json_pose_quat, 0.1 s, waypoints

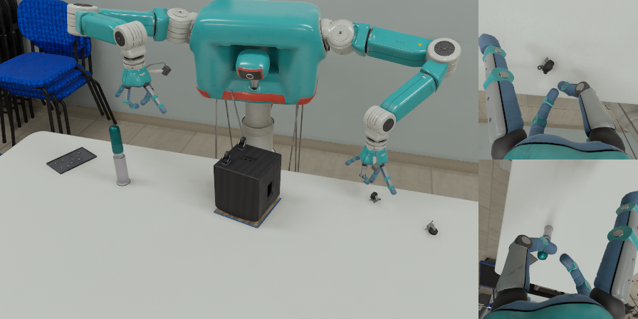R 403 -294 1060, 1 0 -100, 91 -42 1, 11, tips 0 -12 111, 97 0 108, 0 13 111, -96 0 108. L 324 405 821, 0 0 -100, 71 -71 0, 3, tips 0 8 123, 94 0 110, 0 -8 123, -96 0 108. Base. Camera 1586 237 1693, -82 -16 -55, -19 98 -1
{"right": {"position": [0.403, -0.294, 1.060], "rotation": [0.001, 0.842, 0.540, 0.004], "gripper": 0.011, "thumb": [0.000, -0.012, 0.111], "index": [0.097, 0.000, 0.108], "middle": [0.000, 0.013, 0.111], "ring": [-0.096, 0.000, 0.108]}, "left": {"position": [0.324, 0.405, 0.821], "rotation": [0.001, -0.924, -0.383, -0.001], "gripper": 0.003, "thumb": [0.000, 0.008, 0.123], "index": [0.094, 0.000, 0.110], "middle": [0.000, -0.008, 0.123], "ring": [-0.096, 0.000, 0.108]}, "base": [0.000, 0.000, 0.000]}

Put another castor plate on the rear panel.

{"right": {"rotation": [0.001, 0.844, 0.536, 0.004], "index": [0.096, 0.000, 0.108], "ring": [-0.097, 0.000, 0.109]}, "left": {"position": [0.324, 0.406, 0.821], "rotation": [0.001, -0.925, -0.380, -0.002], "gripper": 0.080, "thumb": [0.000, 0.053, 0.128], "index": [0.080, 0.000, 0.119], "middle": [0.000, -0.054, 0.128], "ring": [-0.080, 0.000, 0.119]}}
